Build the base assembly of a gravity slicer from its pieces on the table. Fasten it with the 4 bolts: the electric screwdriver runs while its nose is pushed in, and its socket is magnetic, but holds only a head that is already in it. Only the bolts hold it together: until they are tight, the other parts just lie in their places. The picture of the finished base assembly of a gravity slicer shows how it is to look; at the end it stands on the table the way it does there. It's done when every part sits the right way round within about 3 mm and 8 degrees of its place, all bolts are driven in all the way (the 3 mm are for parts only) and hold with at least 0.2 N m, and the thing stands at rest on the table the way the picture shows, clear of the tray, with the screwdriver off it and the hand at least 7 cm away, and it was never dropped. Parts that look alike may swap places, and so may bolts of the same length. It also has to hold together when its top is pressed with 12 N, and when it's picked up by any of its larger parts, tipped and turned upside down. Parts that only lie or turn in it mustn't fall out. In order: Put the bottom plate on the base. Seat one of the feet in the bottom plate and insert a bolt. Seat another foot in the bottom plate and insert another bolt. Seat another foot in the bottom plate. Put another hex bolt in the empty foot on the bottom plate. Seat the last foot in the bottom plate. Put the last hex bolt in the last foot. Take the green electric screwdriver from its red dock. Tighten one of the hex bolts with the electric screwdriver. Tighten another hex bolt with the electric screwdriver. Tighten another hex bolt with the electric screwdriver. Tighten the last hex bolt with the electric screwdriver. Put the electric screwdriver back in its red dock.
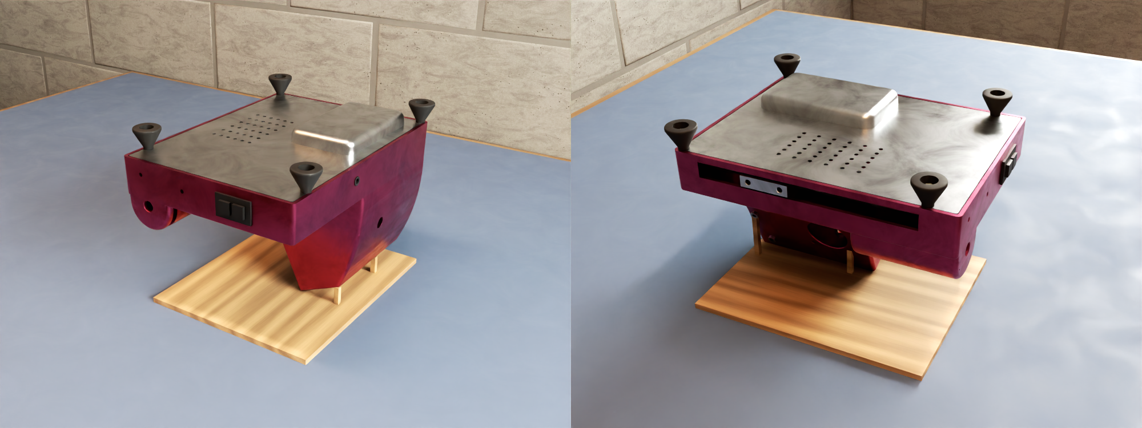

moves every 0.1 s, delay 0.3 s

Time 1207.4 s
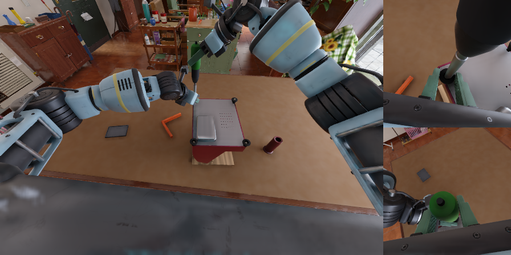C553 R499556369433570524535501593037e577544296 L503600368541572556581500441028e410558304

hold
hold
hold
hold
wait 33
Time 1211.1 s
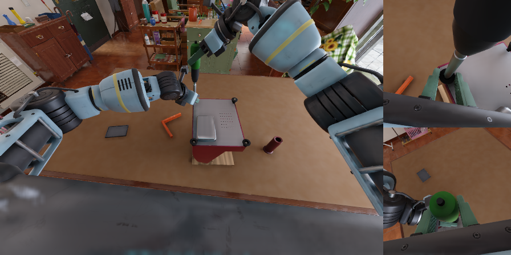C553 R499555369433570524535501594037e576543296 L503600368541572556581500441028e410558304

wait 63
R500500500
R500502500
R500505499
R500506499
R500508500
R500508501
R500507501
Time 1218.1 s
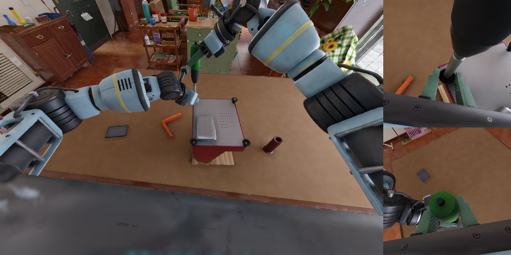C553 R499556369433570525535501594037e576544296 L503600368541572556581500441028e410558304

R500508501
R501509501
hold
R499507501
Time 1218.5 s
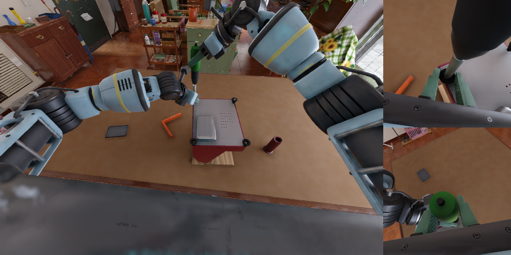C552 R499557369433570524535501594037e577545296 L503600368541572556581500441028e410558305

R499508501
R500509501
R500509501
R500510501
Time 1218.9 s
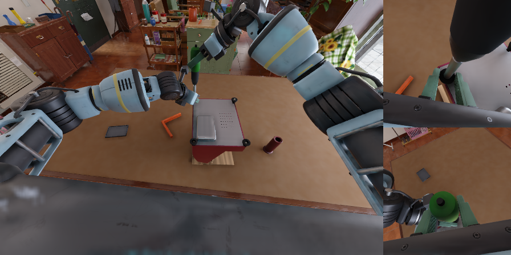C552 R499558369433570525535501594037e577545296 L503600368541572556581500441028e410558305

hold
hold
hold
R499510501
